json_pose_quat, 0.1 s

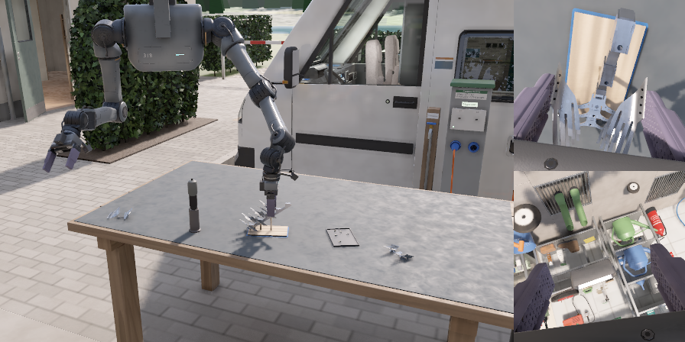R 508 -370 312, 74 -20 -65, 41 89 19, 94. L 487 400 98, -1 0 -100, 98 -21 -1, 83. Base. Camera 2205 169 820, -95 10 -31, 11 99 -1
{"right": {"position": [0.508, -0.370, 0.312], "rotation": [0.421, 0.232, 0.877, -0.001], "gripper": 0.094}, "left": {"position": [0.487, 0.400, 0.098], "rotation": [0.002, -0.777, -0.630, 0.003], "gripper": 0.083}, "base": [0.000, 0.000, 0.000]}

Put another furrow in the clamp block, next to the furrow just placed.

{"left": {"position": [0.489, 0.400, 0.095], "rotation": [0.008, -0.777, -0.630, -0.004], "gripper": 0.073}}
